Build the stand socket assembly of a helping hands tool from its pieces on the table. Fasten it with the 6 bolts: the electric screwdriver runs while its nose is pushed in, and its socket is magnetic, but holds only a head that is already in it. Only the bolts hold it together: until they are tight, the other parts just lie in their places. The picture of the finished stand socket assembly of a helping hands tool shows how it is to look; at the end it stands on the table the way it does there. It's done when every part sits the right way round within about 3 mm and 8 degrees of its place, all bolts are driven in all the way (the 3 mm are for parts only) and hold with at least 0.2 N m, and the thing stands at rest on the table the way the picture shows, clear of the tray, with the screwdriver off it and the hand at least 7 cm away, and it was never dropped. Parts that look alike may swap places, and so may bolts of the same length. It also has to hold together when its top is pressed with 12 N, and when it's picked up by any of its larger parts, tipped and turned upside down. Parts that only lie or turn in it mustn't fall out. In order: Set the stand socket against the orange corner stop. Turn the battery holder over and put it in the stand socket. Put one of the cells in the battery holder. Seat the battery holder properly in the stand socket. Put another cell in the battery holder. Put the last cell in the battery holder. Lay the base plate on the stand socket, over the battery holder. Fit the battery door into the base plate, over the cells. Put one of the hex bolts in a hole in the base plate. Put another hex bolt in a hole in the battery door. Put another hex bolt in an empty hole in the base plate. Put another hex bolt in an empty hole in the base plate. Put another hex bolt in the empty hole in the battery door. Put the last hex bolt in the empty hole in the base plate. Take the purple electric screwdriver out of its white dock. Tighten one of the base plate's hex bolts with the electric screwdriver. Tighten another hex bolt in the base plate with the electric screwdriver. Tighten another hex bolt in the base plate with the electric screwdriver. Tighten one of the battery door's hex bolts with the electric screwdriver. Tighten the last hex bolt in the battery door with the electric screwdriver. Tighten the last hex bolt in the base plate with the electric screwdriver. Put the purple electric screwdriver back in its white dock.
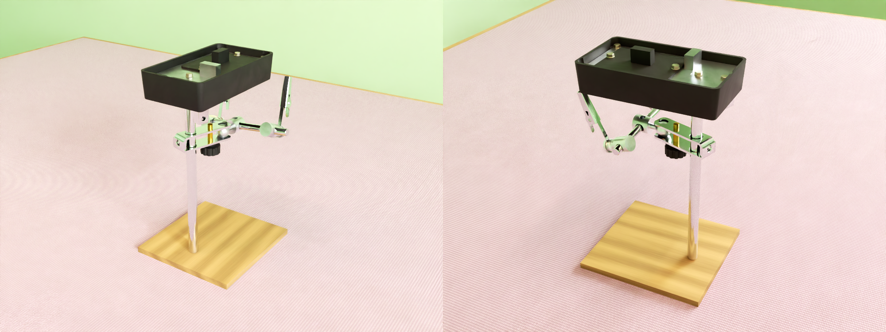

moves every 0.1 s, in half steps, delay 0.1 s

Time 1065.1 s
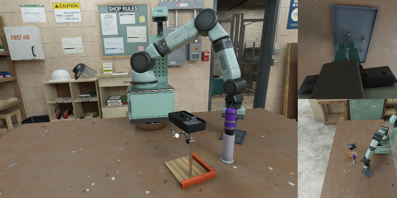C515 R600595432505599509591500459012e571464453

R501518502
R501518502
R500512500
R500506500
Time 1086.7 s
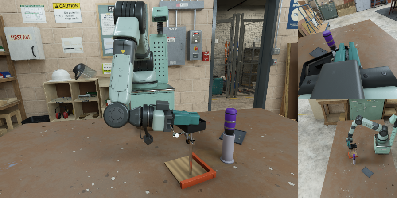C515 R536546360600509502501504400011e488468395

hold
hold
hold
hold
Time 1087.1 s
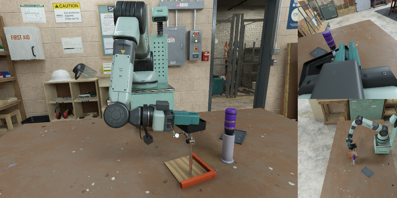C515 R536546360600509502501504400011e488468395

hold
hold
hold
hold
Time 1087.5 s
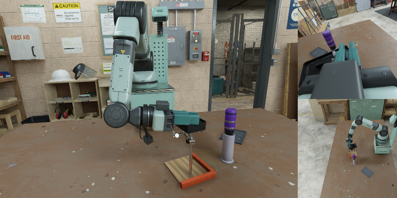C515 R536546360600509502501504400011e488468395

hold
hold
hold
hold
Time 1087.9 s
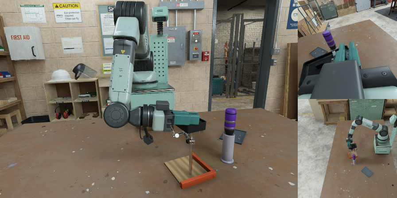C515 R536546360600509502501504400011e488468395

hold
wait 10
R498496501
R498490501
R503480503501502502500
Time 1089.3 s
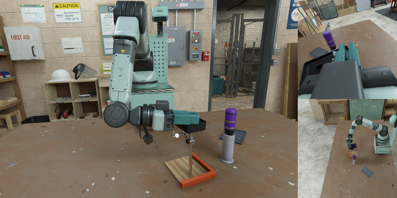C515 R536545360600509502501504400011e488468395

R511470507502504506500
R522460518503506510500
R531452529507510515500
R544448539509516521500
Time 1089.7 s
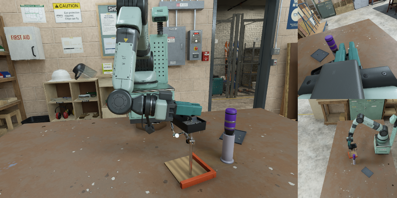C515 R539538363599516497496507400011e491456401

R556448550510520528504e557392587
R562454555511522530500
R562460558512522531500
R563466560515522532497
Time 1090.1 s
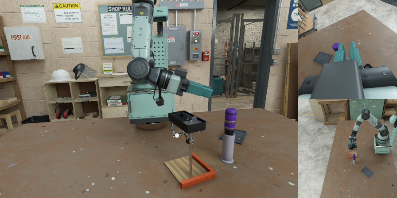C515 R552528374592536484479512403015e502434421

R565470565515524534500
R568478571515526534500
R567488574515524534500
R565502571518524535500
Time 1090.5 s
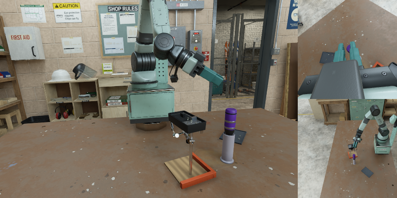C515 R566523389577559475459515410015e507420447

R565514571518524535500
R561534566516522533500
R560550565515520532500
R554566561515518529500
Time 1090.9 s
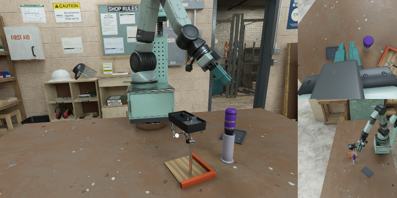C515 R577528401558576472443514419012e510418456

R549574558514516527500
R545582556516516526500
R541584551514514524500
R540588547513514523500
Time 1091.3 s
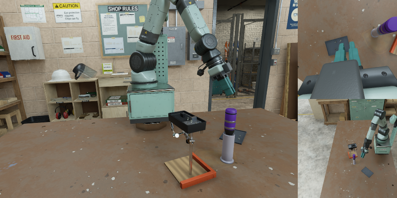C515 R589546415537590476430510429012e529425453

R541590544512512521500
R539590543512510518500
R534586539513510516500e572560475
R533590541513510516500
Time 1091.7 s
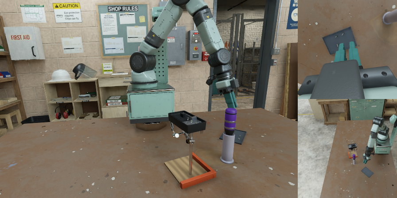C515 R596565424522596482424505436012e547437450

R533594538510508515500
R533594535510508515500e567580475
R531592532510508512500
R524576524509506511500
